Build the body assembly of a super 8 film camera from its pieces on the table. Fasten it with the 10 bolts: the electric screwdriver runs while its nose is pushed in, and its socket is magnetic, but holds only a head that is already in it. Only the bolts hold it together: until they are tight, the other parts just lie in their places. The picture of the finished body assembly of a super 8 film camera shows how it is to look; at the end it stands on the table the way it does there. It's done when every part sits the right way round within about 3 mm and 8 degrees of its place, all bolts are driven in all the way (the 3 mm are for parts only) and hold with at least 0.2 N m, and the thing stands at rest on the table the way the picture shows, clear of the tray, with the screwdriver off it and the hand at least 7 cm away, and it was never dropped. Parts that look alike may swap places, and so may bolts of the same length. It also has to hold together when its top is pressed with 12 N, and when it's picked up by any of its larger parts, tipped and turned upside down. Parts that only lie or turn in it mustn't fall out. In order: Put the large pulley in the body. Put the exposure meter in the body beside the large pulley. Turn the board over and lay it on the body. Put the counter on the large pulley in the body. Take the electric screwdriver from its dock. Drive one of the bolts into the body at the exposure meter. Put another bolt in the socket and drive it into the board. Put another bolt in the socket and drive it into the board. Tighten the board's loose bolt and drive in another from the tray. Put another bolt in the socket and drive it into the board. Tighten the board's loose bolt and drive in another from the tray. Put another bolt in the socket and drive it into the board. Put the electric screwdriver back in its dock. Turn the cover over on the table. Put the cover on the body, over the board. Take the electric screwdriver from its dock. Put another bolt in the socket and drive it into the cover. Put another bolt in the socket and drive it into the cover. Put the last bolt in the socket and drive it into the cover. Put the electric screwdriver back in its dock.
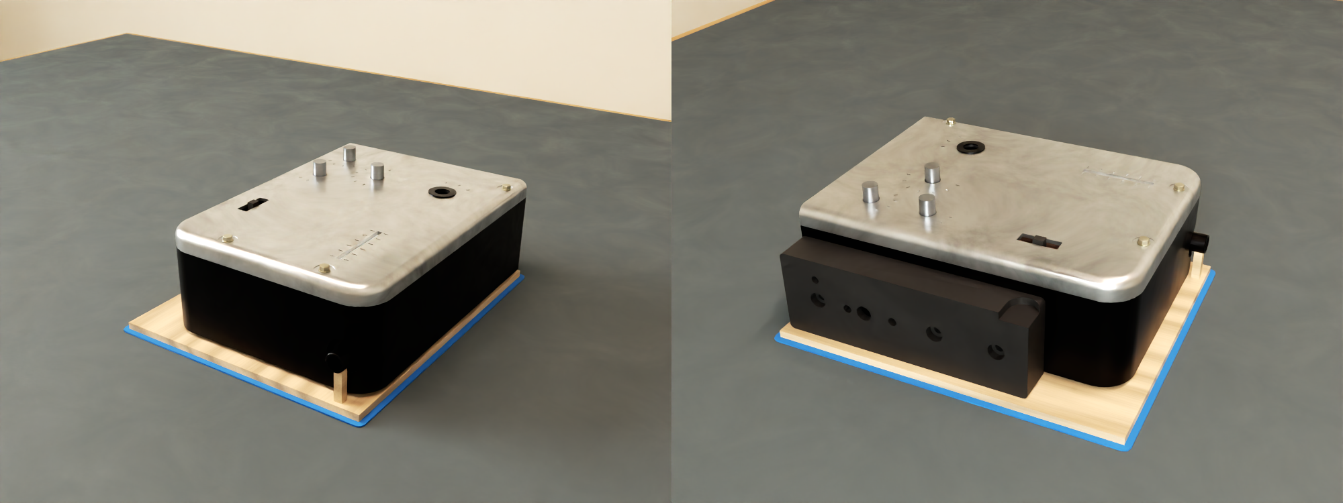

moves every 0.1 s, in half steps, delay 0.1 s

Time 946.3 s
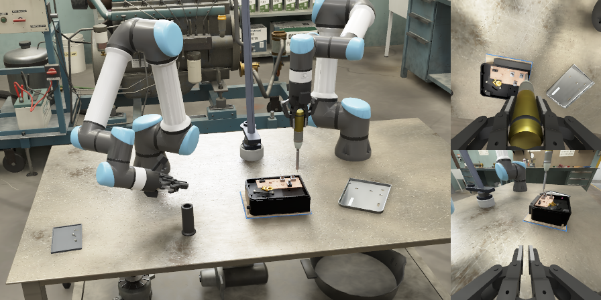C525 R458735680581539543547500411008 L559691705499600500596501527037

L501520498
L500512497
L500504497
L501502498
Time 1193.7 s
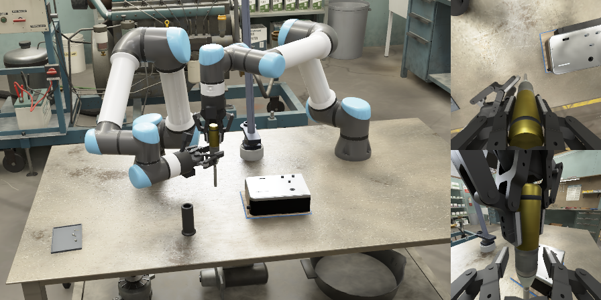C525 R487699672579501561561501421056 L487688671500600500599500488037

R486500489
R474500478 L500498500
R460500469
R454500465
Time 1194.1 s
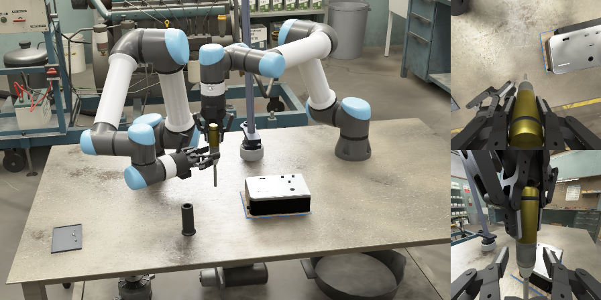C525 R482699667579501561561500421056 L487688671500600500599500487037

R454500465
R460498469
R471500478
R486500489
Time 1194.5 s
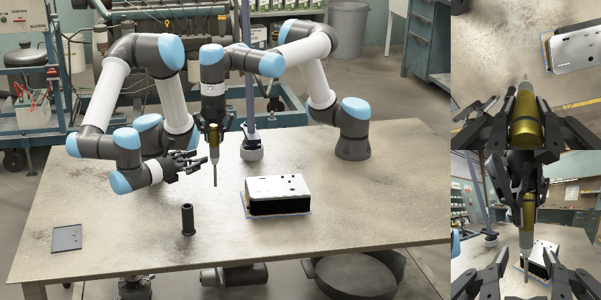C525 R473698661579501561561500421056 L487688671500600500599500487037

R496500495
hold
R500500500
hold
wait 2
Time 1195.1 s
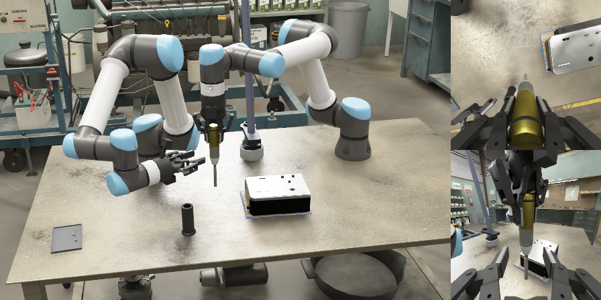C525 R473698660579501561561500421056 L487688671500600500599500487037

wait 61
R493496500499500504500
R483494499500498513500
R461512498502494527500
R438536495503492542500
R425548493503496552500
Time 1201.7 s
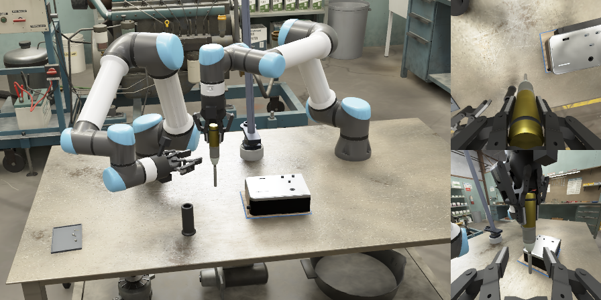C525 R466700660576512563563510423056 L487688671500600500599500487037

R421550492502498557460
R414548487502502560460
R412546480501506561460
R414544477498510559488
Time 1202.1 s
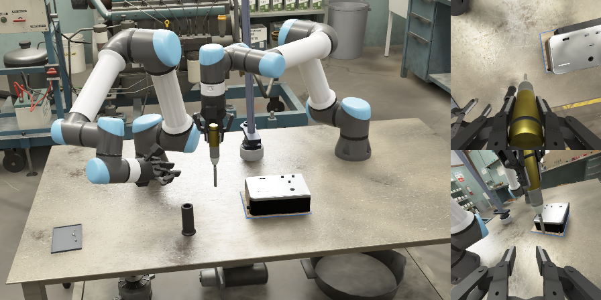C525 R448711658566539564552537423010 L487688671500600500599500487037

R416542475496512558500
R417542474496516558500
R415542472494520556500
R415542472494524554500
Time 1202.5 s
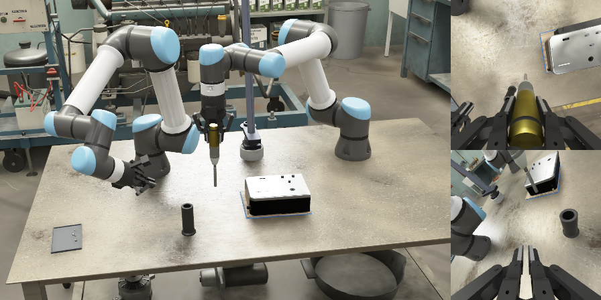C525 R430720652551565557524553418008 L487688671500600500599500487037

R418540475493526552500
R418540475493528552500
R415540470491530551500
R415540470489532547500
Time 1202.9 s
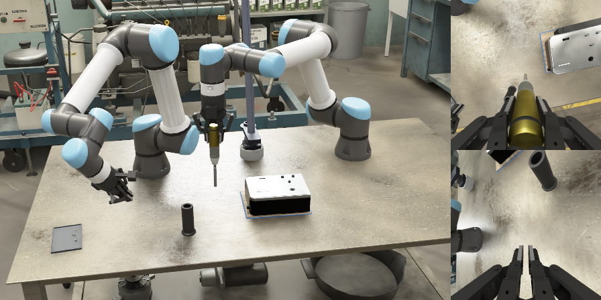C525 R412729646533583545486552416008 L487688671500600500599500487037

R416536471488534549500
R412536473486538547500
R411534474485538546500
R409536478483540545500
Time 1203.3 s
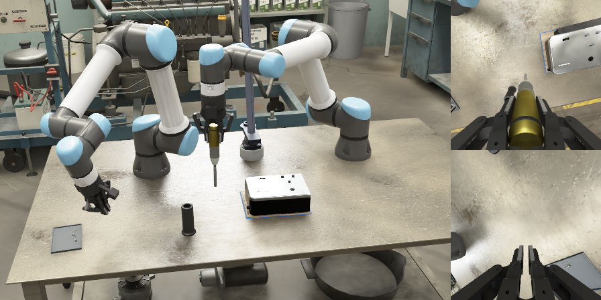C525 R395736641516593533453537420008 L487688671500600500599500487037

R410538479481540544500
R421538485484536538500
R435534490486530532500
R459530494489520521500
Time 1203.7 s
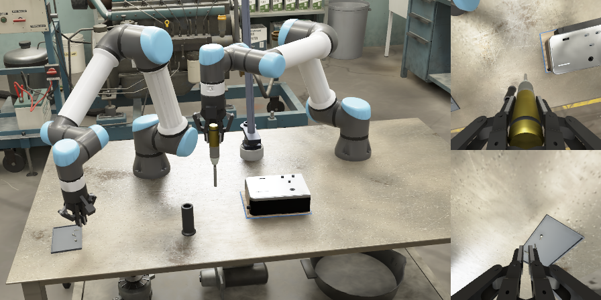C525 R375744636494598520422508438008 L487688671500600500599500487037

R484526495494508511500
R497516498
hold
R500500500499500502500
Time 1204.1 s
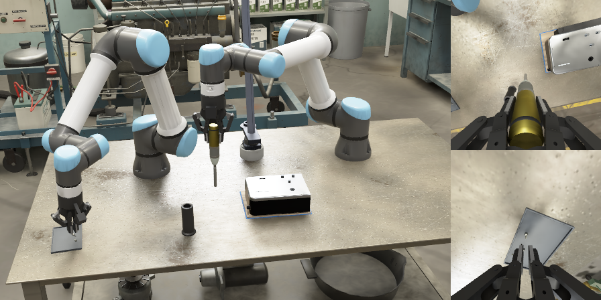C525 R371749636488598517418500443008 L487688671500600500599500487037

hold
hold
hold
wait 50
R500506500
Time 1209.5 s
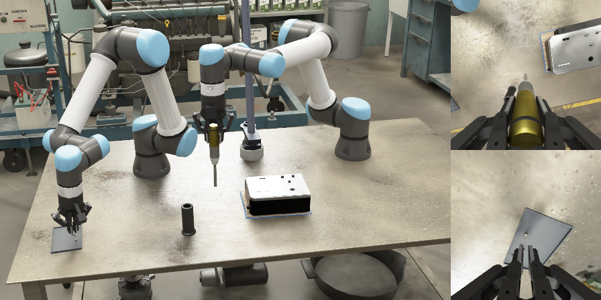C525 R371749636487598517418499443008 L487688671500600500599500487037

R500516500500502500500
R500522500500504500500
R500524500
R500520500
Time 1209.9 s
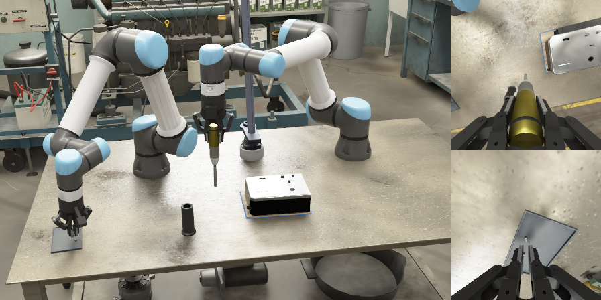C525 R371753636488598517417499444008 L487688671500600500599500487037

R500516500
R500508500
R499504502
hold
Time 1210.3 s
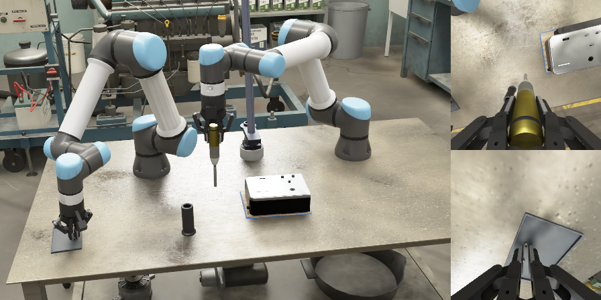C525 R371755636488598517417499444008 L487688671500600500599500487037

R500502500
R500502500500500500492
hold
hold
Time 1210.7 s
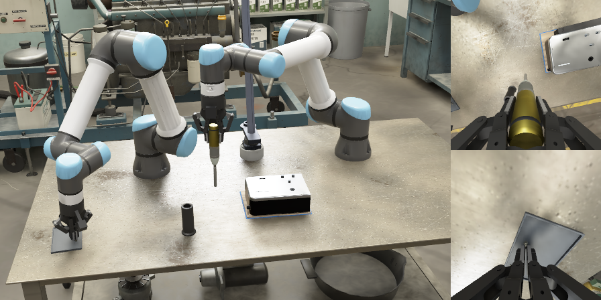C525 R371755636488598517417499444002 L487688671500600500599500487037

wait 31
R500500500
R500488500
R506474502498498499500
R529470512493488490500
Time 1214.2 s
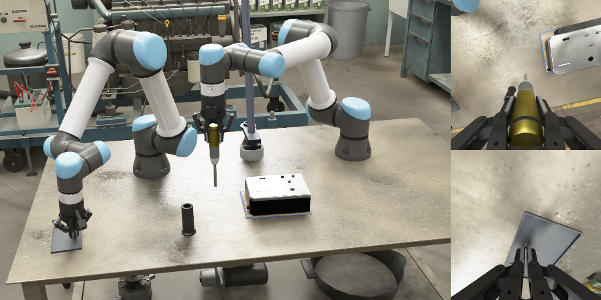C525 R371753636488598516417499444002 L487688671500600500599500487037

R554480524487476480500
R574488535482468474500
R582494541479464469500
R587496542477462464500
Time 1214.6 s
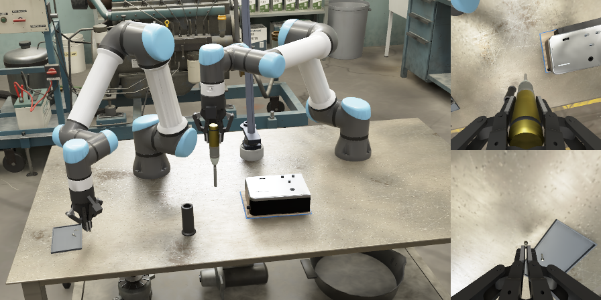C525 R386749643503600503433504426002 L487688671500600500599500487037

R588498543478462466500
R589496546478460466500
R589496546480460464500 L499498502
R588494543481462463500 L490498510
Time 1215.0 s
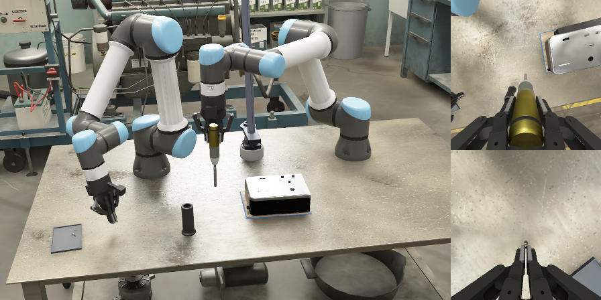C525 R405749652528595491459504409002 L487688671500600500599500487037

R585494540485462463500 L480498523
R585494543489462461500 L466496544498500499500
R585496548496462459500 L455496561
R583496549502460458500 L454498563
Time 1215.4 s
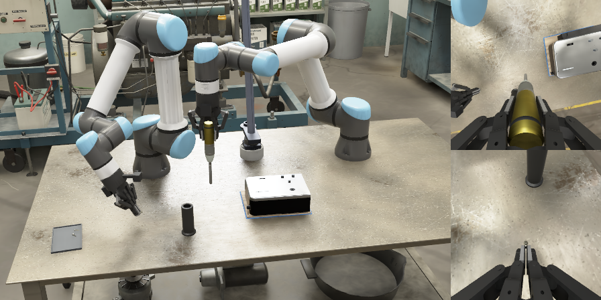C525 R424747661555583495487503401002 L480688680500600499599500487037

R583494549506460459500 L461504551
R585492550507460458500 L476512532
R583492549507460458500 L491518515
R583494546507460458500 L498512503
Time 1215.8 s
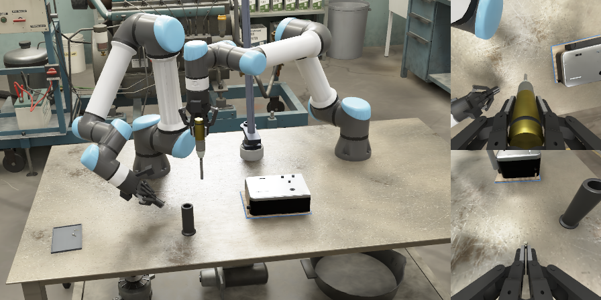C525 R443746672575564518518506402002 L474691688500600499599499487037

R583494546506462459500
R581492545505466464500 L500498500
R578490540505474471500
R569494535503484482500
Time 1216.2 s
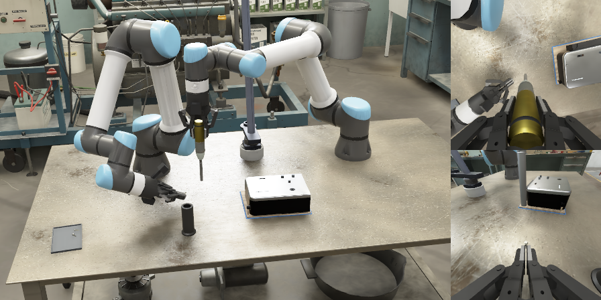C525 R458745681581545537541502409002 L474691688500600499599500487037

R560498531503490490500
R543498523
R526496515
R514498508
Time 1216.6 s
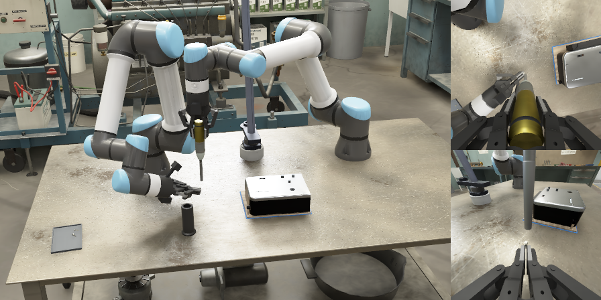C525 R470744687582539543547500412002 L474691688500600499599500487037

hold
R500500500
hold
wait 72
L500500500500496500500
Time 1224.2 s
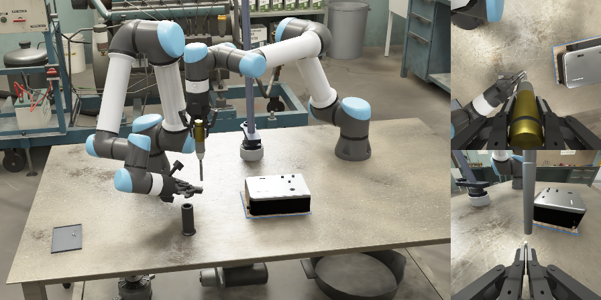C525 R471744687582539543546500411002 L474691688500600499599500487037

L500504500500488500500
L502508501500480500500
L500512503500474500500
L500512503500472500500
